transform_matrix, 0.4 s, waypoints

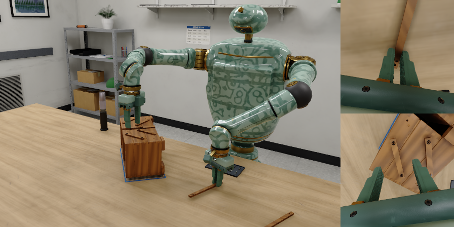R 592 -273 224, 0 0 -100, -100 -2 0, 50. L 500 62 22, 0 -1 -100, -35 -94 1, 11. Base. Camera 1435 420 626, -81 -50 -32, -53 85 2
right matrix: 0.019 -1.000 0.002 0.592 -1.000 -0.019 0.003 -0.273 -0.003 -0.002 -1.000 0.224; gripper: 0.050
left matrix: 0.935 -0.354 -0.003 0.500 -0.354 -0.935 -0.006 0.062 0.000 0.007 -1.000 0.022; gripper: 0.011
base: 0.000 0.000 0.000

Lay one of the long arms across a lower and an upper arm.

right matrix: -0.041 -0.999 -0.035 0.575 -0.989 0.036 0.147 -0.257 -0.145 0.041 -0.989 0.262; gripper: 0.053
left matrix: 0.898 -0.440 0.029 0.494 -0.418 -0.871 -0.259 0.042 0.139 0.221 -0.965 0.086; gripper: 0.000
